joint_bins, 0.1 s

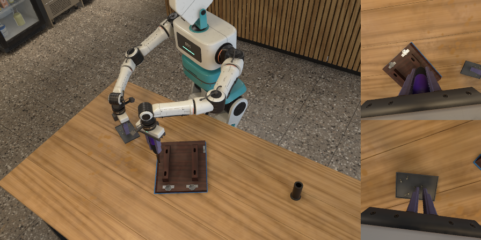R joints 73 5 -82 46 -107 83 -131, 584 -68 31, 0 0 -100, 14 99 0, 13. L joints 93 36 -86 64 -89 96 -132, 582 279 208, -1 -1 -100, 33 -95 0, 31. Torso joints 355. Base. Camera 974 1223 1479, -34 -59 -74, -80 59 -10

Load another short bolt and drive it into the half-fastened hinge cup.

128 128 128 128 128 128 128 25 127 124 127 105 127 126 112 47 128 128 128 128
